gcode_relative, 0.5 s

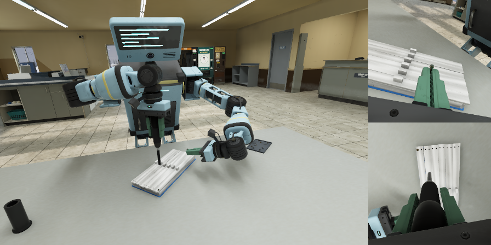R 548 -37 226, 0 0 -100, -59 -81 0, 34. L 489 105 92, -63 -73 -26, -76 65 0, 2. Base. Camera 1173 -84 474, -92 23 -32, 25 97 -4

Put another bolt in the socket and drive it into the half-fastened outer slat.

T1 G91 G1 X-75.9 Y36.6 Z28.8 A-0.5 B-0.2 C0.1 S0.2
T2 G91 G1 X-9.5 Y-80.3 Z1.5 A-6.7 B5.5 C-0.3 S0.0
